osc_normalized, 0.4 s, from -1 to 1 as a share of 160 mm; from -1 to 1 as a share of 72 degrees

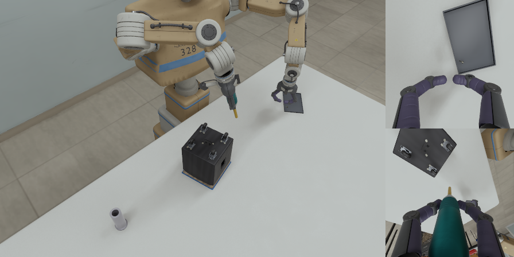R 431 -147 353, 0 34 -94, -76 61 22, 25, tips 0 -22 146, 0 20 146. L 411 282 46, -6 11 -99, 89 45 -1, 10, tips 0 14 130, 0 -13 130. Base. Camera 875 -719 1038, -49 43 -76, 67 74 -2

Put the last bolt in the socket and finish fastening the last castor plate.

[0.131, -0.524, 0.013, -0.151, -0.039, 0.151, 0.83, 0.000, 0.000, 0.000, 0.000, 0.000, 0.000, 0.058, 0.128, -0.085, 0.001, 0.000, -0.563, 0.85, 0.000, 0.000, 0.000, 0.000, 0.000, 0.000, 0.000, 0.000, 0.000]
